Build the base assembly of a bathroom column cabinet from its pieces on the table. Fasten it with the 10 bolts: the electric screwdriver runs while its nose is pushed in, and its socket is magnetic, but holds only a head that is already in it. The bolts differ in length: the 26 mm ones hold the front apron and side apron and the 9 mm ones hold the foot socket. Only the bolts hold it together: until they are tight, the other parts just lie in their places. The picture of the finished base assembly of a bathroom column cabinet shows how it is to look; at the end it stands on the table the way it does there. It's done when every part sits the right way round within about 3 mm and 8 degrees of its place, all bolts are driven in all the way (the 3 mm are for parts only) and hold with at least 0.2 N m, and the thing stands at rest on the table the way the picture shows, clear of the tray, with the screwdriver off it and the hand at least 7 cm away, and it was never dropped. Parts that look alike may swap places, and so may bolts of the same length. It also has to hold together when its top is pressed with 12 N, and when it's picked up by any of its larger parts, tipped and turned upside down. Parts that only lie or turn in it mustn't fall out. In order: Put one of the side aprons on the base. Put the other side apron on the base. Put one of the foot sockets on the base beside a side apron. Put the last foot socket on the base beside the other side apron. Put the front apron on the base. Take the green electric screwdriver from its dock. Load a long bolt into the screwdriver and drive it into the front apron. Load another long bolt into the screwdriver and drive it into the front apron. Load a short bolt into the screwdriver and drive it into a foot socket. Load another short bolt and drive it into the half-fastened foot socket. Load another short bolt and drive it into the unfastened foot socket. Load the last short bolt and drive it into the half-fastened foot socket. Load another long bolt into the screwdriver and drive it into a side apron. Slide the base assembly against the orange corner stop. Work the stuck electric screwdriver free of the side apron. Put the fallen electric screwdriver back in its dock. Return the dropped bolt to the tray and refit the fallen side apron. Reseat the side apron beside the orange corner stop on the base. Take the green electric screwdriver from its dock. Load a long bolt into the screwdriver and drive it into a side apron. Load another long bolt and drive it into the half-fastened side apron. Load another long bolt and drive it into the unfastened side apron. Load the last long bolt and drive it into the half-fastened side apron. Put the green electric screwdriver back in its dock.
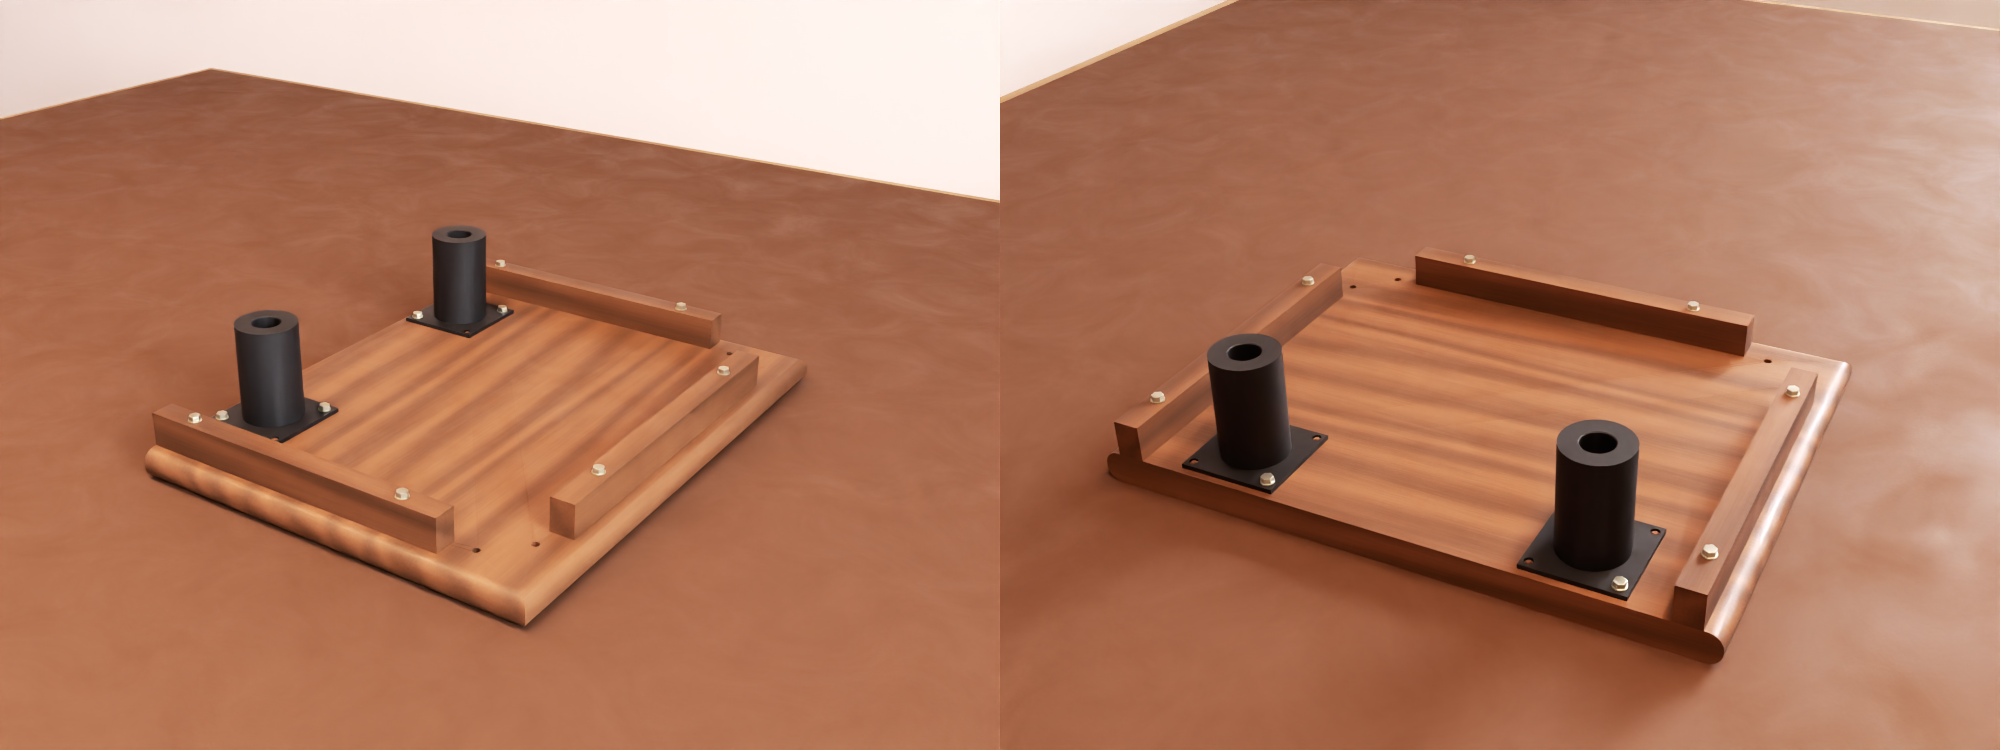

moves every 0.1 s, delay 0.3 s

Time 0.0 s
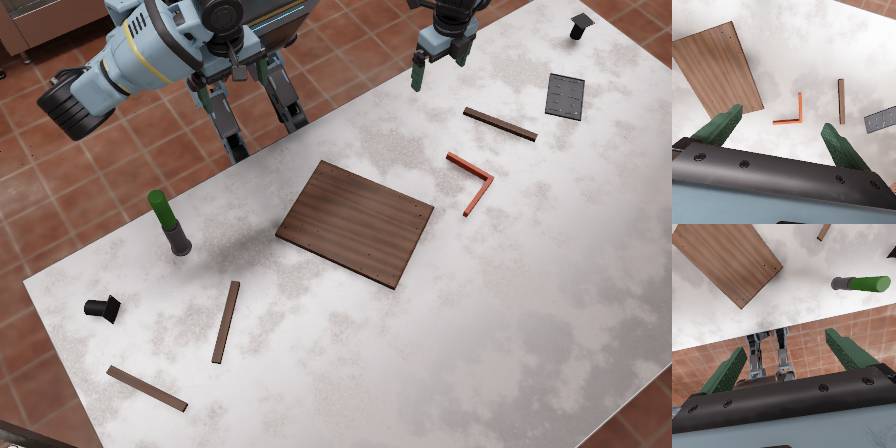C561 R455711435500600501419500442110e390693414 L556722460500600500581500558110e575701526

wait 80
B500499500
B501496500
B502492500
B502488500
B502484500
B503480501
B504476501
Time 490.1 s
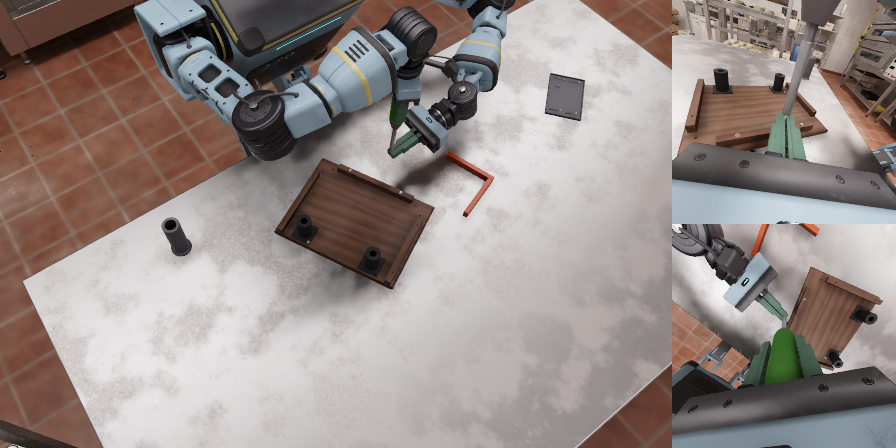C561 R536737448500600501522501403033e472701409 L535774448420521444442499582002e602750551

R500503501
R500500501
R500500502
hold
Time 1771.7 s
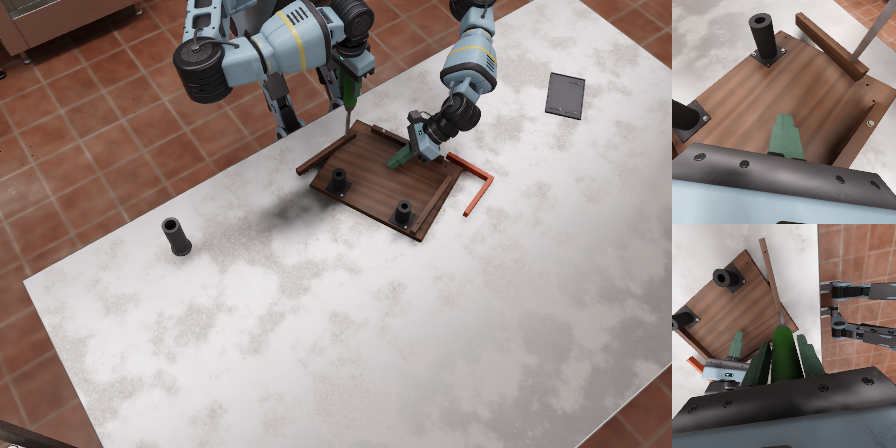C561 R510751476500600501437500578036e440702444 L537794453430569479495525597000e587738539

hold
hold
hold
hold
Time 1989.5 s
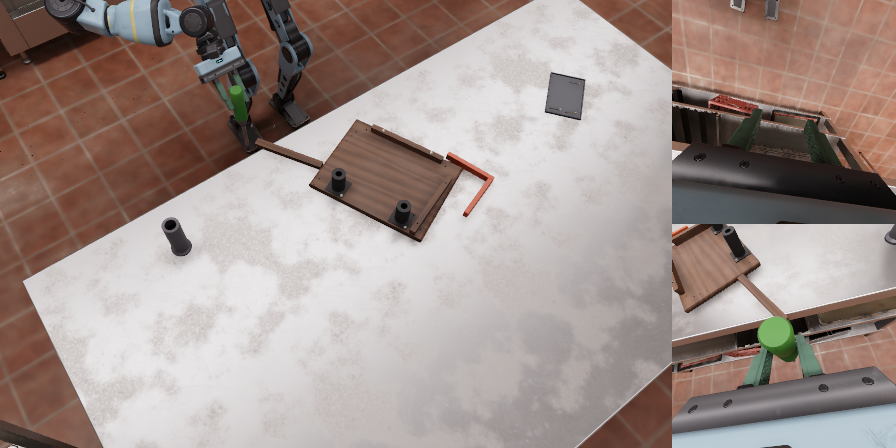C561 R441775490541572444418501442033e342738530 L546770604500600499581500558060e573733674

R500453514499498499500 L500488499
R503453517500498499500 L500494499e501493498
R505453520500497500500 L500498500
R506456521499497500500
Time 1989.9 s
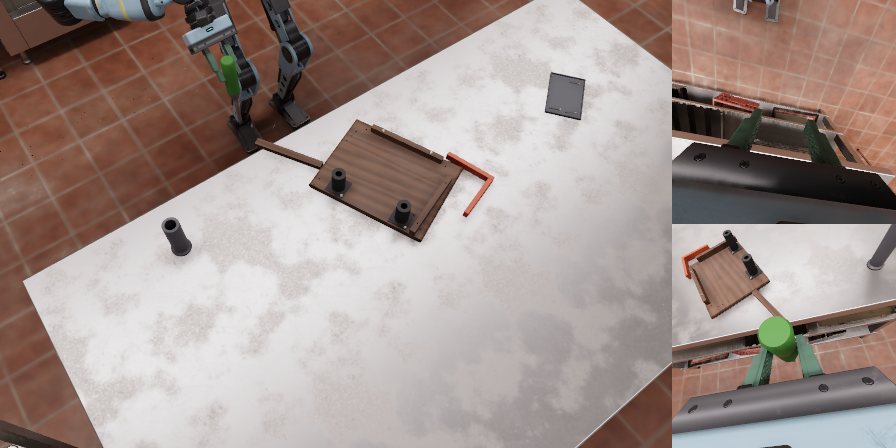C561 R440754494542571444420501440033e341730528 L546761604500600500581500558060e574727673

R506461520499497500500
R505466517500497500500
R504473514
R503479511500499499500
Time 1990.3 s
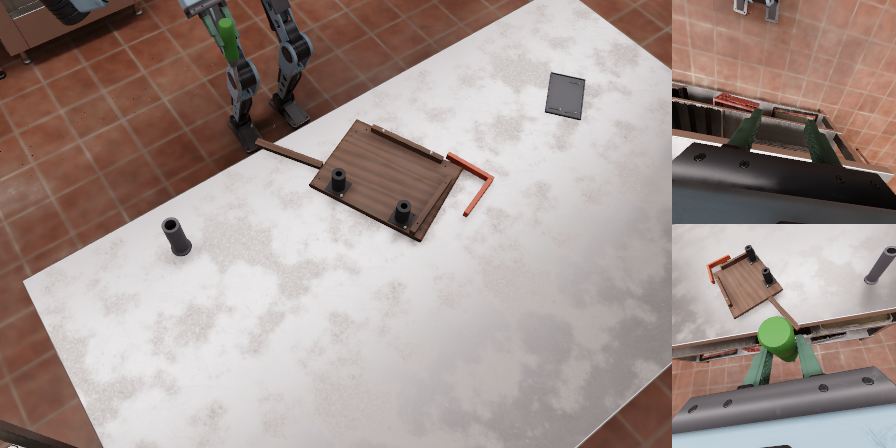C561 R442735503544571446423500437033e347727523 L546760604500600500581500558060e574726673

R502486507
R500492503
R500496501
hold
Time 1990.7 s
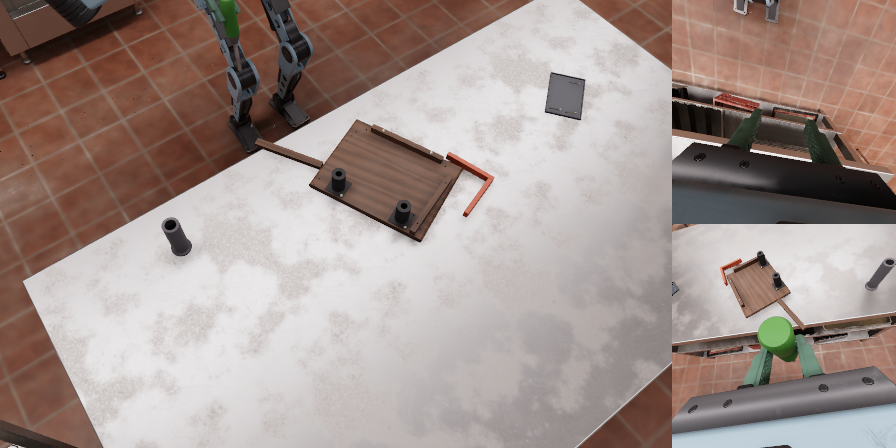C561 R443726508546571447424501435033e353725519 L546760604500600500581500558060e574726673

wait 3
B501499500
B502497500
B504493500
R500500499500499500500 B506489500
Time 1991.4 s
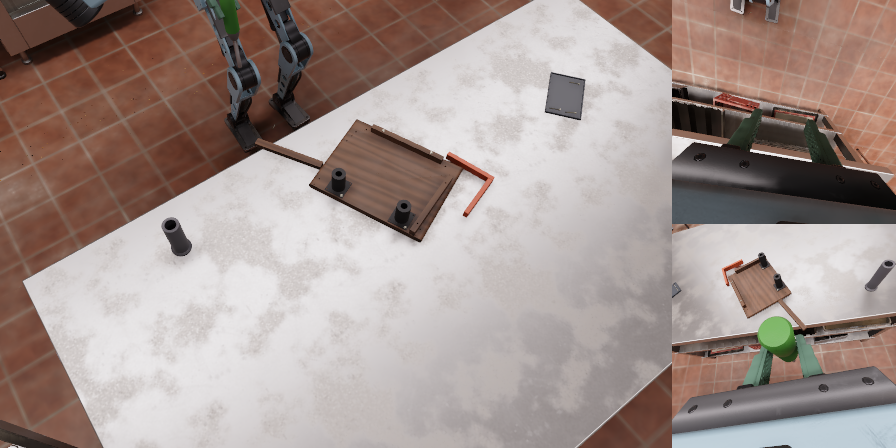C561 R443725508546571447424501435033e353725519 L546760604500600500581500558060e574726673

R499500499 B508485500
B510482500
B511479500
B513475500
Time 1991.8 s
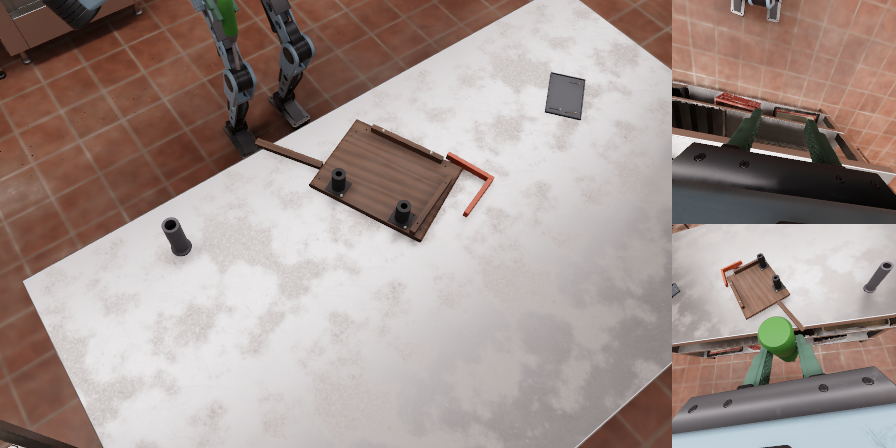C561 R441725505546572447424500434033e351725514 L545760600500600500581500558060e572726668

B515473500
B516471501
B517468501
B518466500
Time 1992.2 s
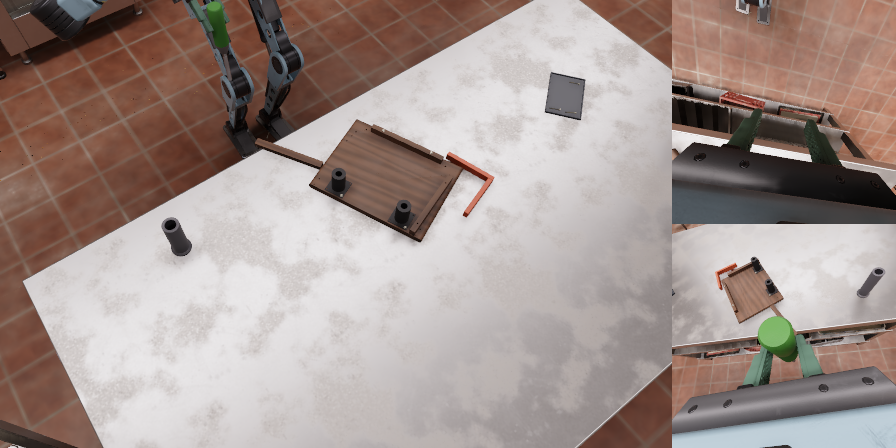C561 R436725495546571447425500434033e346725503 L540760590500600500581500558060e567726657

B519465500
B520464500
B521463500
B521462500
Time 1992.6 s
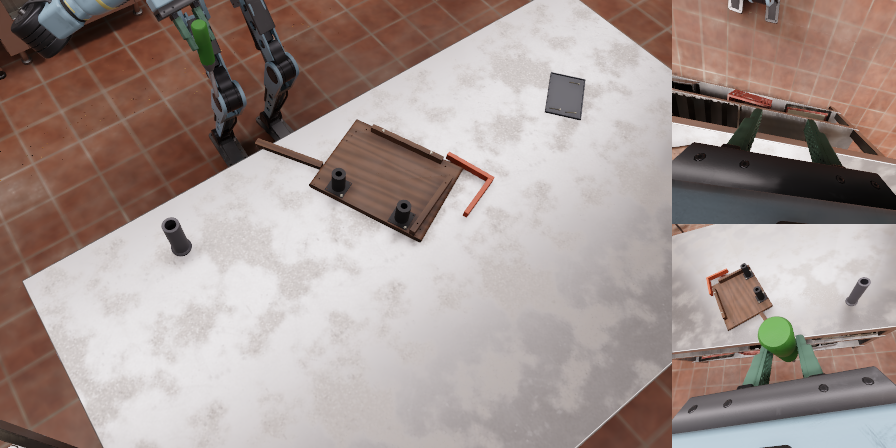C561 R429725480546571448425501434033e338725488 L532760575500600500581500559060e559726642

B520462501
B520463501
B520463500
L501500500 B519464500
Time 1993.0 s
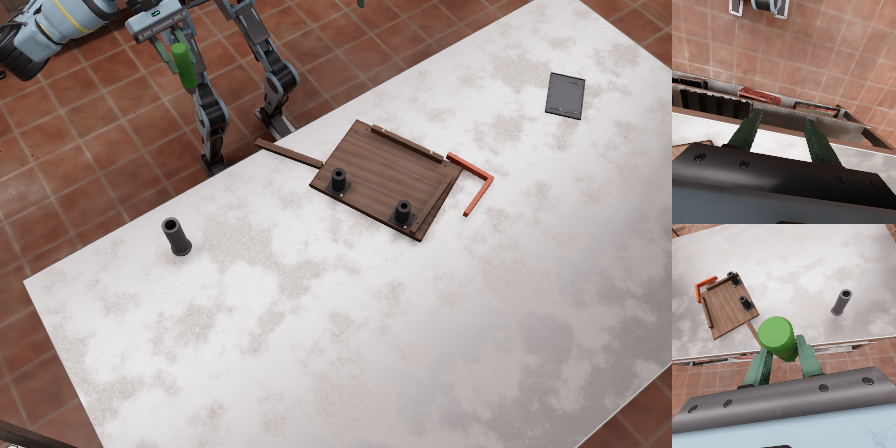C561 R421726462546572448425501434033e330725471 L524760558500600500581500559060e551726625

B519466500
B518468500
B517470500
B515472500
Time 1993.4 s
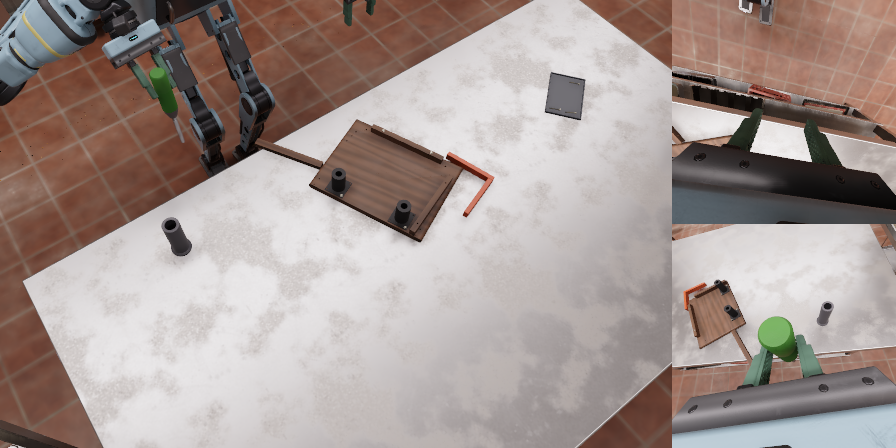C561 R413726446546572448425501434033e322725454 L516760542500600500581500559060e543726609

B514474500
B512477500
B510481501
B509484501
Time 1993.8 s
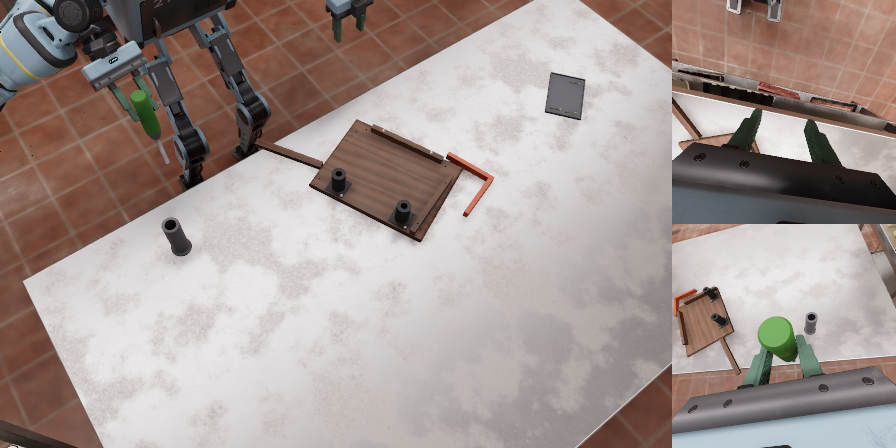C561 R406726432546572448425501434033e316725441 L510760528500600500581500559060e536726596

B507487500
B505491500
B503495500
hold
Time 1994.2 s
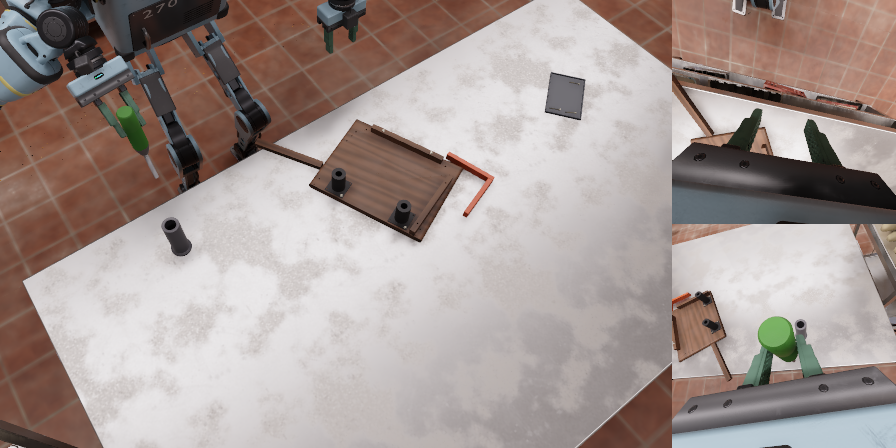C561 R403725424546572448425501434033e312725434 L506760520500600500581500559060e533726588

hold
hold
hold
hold
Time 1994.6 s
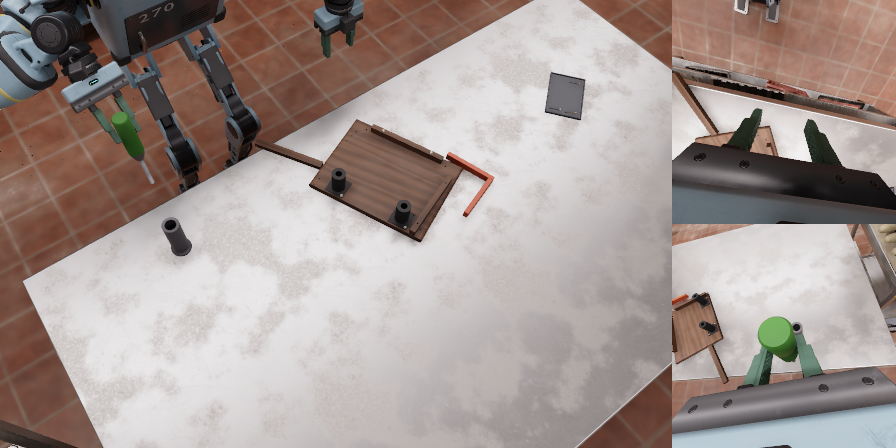C561 R402725422546572448425501434033e312725432 L505760518500600500581500559060e532726587

hold
hold
hold
hold
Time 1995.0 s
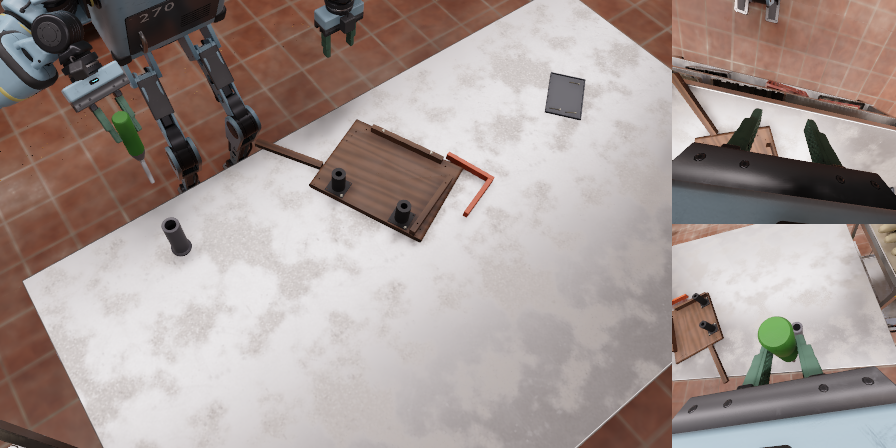C561 R402725422546571448425501434033e312725432 L505760518500600500581500559060e532726587

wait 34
R501499498
R503500494
R506500487
R511499479
R514499473
R515499470
R514499470
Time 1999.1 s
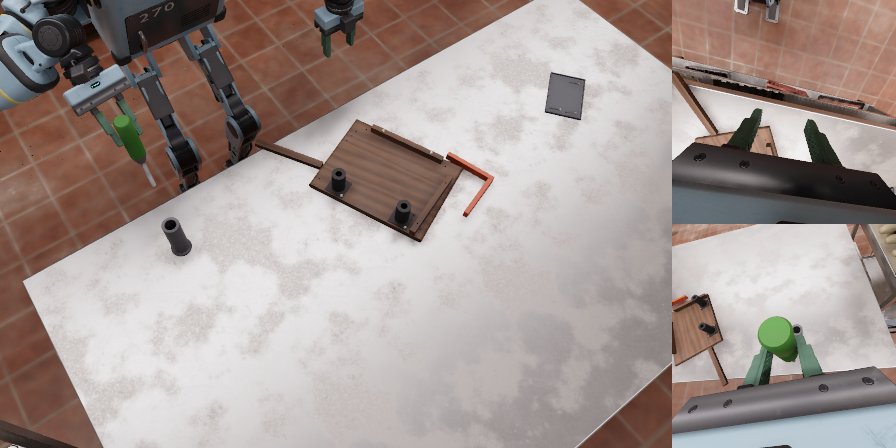C561 R404726418546572448425501434033e314726431 L505760518500600500581500559060e532726587

R513500471
R512500474
R510501480
R506502487
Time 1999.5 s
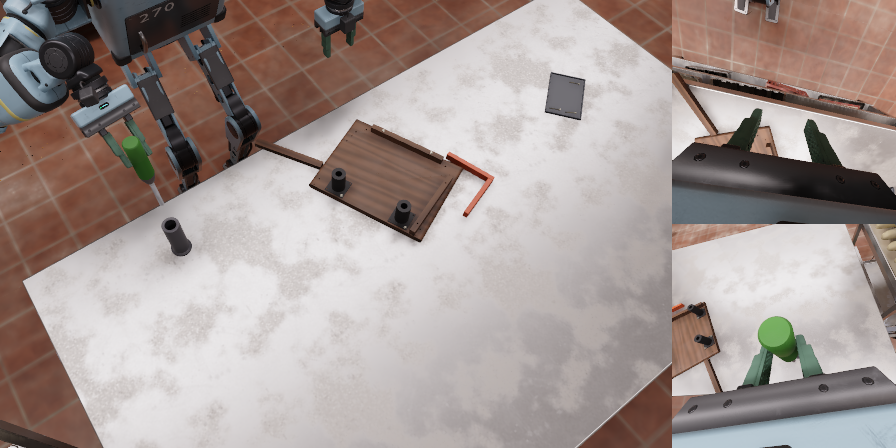C561 R411726404547572448425501434033e320727429 L505760518500600500581500559060e532726587

R503505495
R502505500
R501502501
hold
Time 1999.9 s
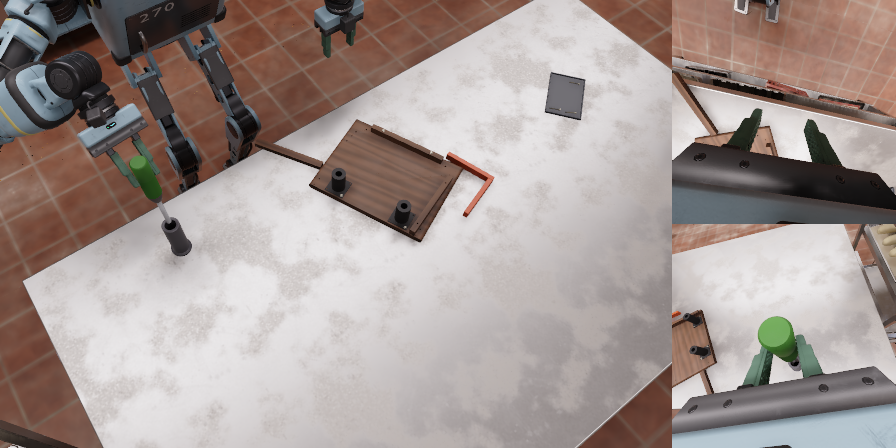C561 R414727397547571448425501434033e323729429 L505760518500600500581500559060e532726587

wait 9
R500500500
R500502500
R499504500
R499504501
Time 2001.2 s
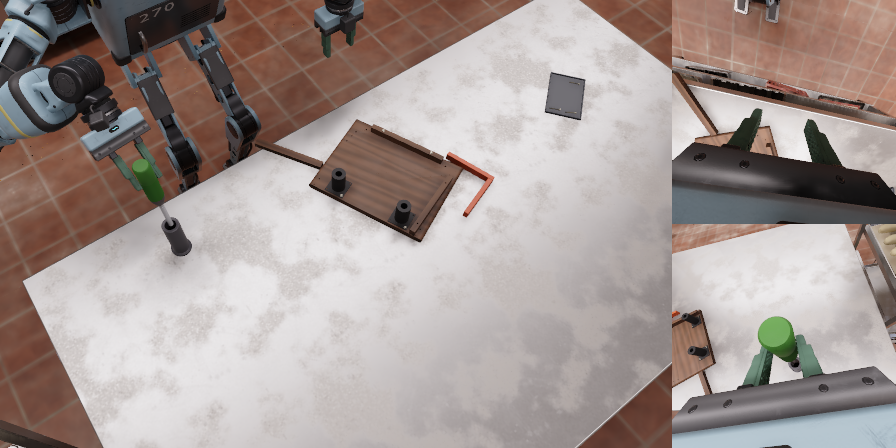C561 R415729397547571448425501434033e323729429 L505760518500600500581500559060e532726587

R499504501
R500503501
R500503501
R500503500
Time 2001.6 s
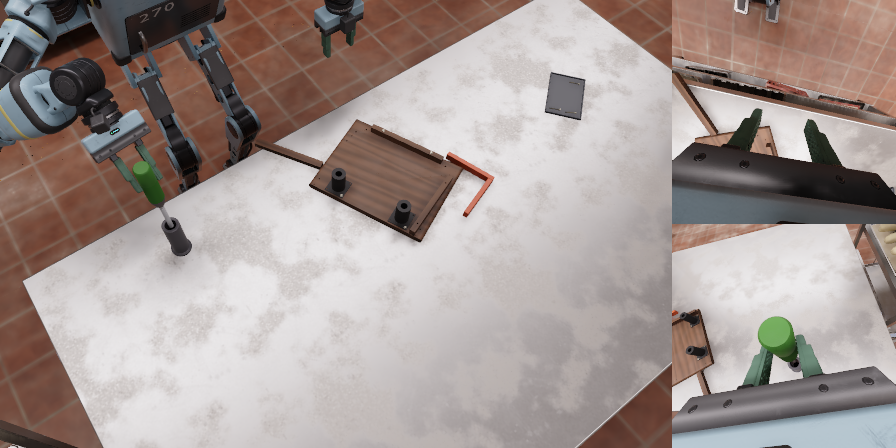C561 R414731397547571448425501434033e322730429 L505760518500600500581500559060e532726587

R500504499
R500503500
R499503500
R499504500
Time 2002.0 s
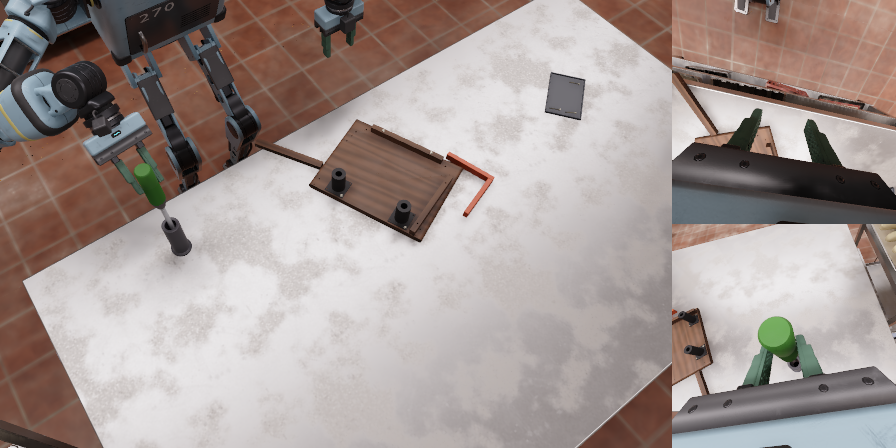C561 R415733397547571448425501434033e321730430 L505760518500600500581500559060e532726587

R499504500
R499504501
R500504501
R500504500
